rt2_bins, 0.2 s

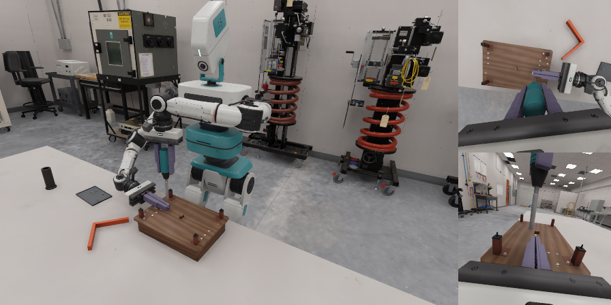R 453 30 78, 2 99 -12, 100 -2 0, 2. L 438 30 238, 1 -1 -100, 26 -97 1, 37. Base. Camera 1070 628 687, -81 -42 -40, -48 88 4

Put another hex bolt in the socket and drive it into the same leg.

0 128 128 128 128 128 128 250 131 133 124 128 128 128 255 128 128 128
